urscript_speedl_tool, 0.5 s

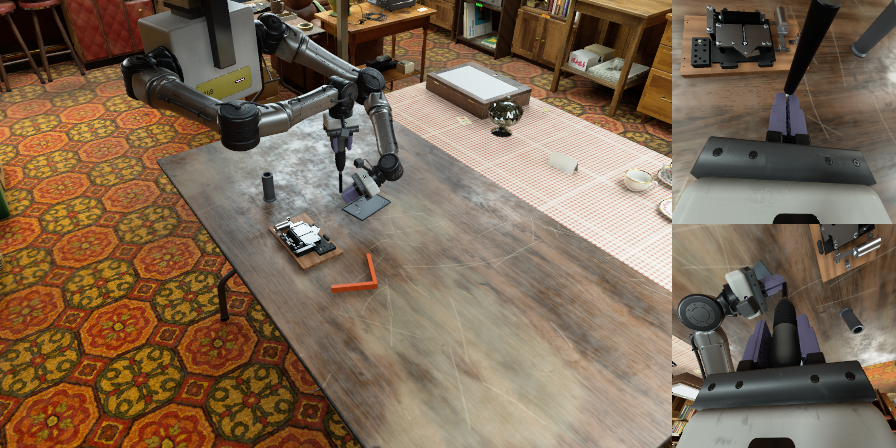R -3 799 1407, -1 100 0, -96 -1 -28, 32. L 11 999 1421, -84 47 -27, -30 1 95, 2. Base. Camera 1083, -1 62 79, 100 2 0

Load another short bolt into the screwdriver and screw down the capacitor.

speedl(in_tool([-0.003, -0.006, 0.000, 0.01, 0.01, -0.72]), a=5) # right
rq_move(255) # right
speedl(in_tool([0.000, 0.000, 0.000, 0.00, 0.00, 0.00]), a=5) # left
rq_move(254) # left
set_base([0.000, 0.000, 0.000])
